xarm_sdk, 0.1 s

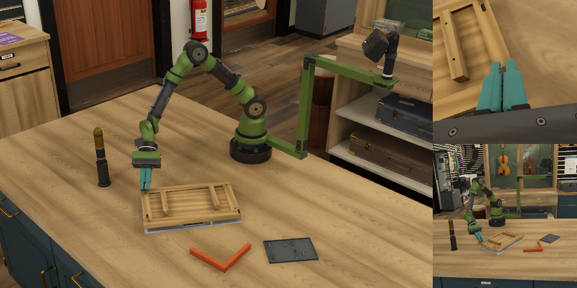R 492 -42 56, 55 54 -64, 70 -72 -1, 6. Camera 1329 1145 1051, -61 -61 -50, -71 70 0
arm.set_servo_cartesian([492.1, -42.1, 56.0, -179.4, -50.1, 43.6])
arm.set_gripper_position(55)

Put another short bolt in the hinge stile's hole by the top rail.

arm.set_servo_cartesian([491.5, -42.6, 55.0, -179.7, -56.1, 43.8])
arm.set_gripper_position(0)
